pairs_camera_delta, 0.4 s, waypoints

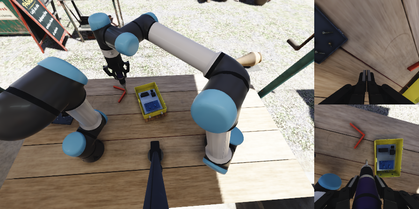R -210 -164 674, 0 50 87, 96 -25 14, 45. L -579 54 854, 38 40 83, 62 -78 9, 2. Camera 847, 0 -50 -87

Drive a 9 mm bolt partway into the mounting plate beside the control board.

R: position x=-8 y=+40 z=-17 rotation rx=-0.4 ry=+0.1 rz=+0.9 grip=-10 | L: position x=+92 y=-23 z=-3 rotation rx=-3.3 ry=+16.9 rz=-9.2 grip=-2
